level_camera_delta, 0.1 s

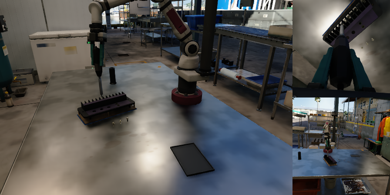R -236 231 952, -6 98 -18, 95 0 -31, 33. Camera 480, -1 40 92, 100 2 0

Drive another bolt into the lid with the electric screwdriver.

R499507500500500500467
